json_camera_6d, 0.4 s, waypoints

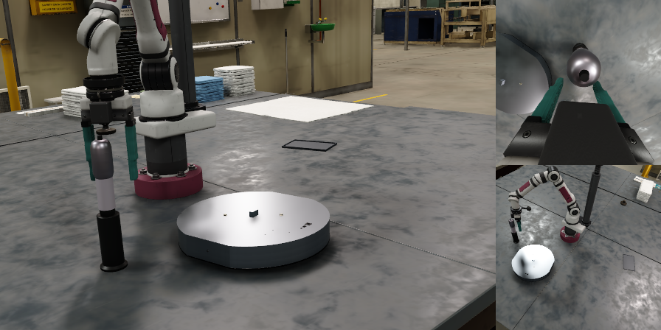R -239 15 1019, 4 96 27, -100 1 9, 60. Camera 435, -5 -96 -27
{"arm": {"position": [-0.239, 0.015, 1.019], "rotation": [-0.086, 0.272, -0.959, -0.995, 0.015, 0.094], "gripper": 0.060}}

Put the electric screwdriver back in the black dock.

{"arm": {"position": [-0.239, -0.013, 1.016], "rotation": [-0.086, 0.280, -0.956, -0.996, 0.014, 0.094], "gripper": 0.060}}
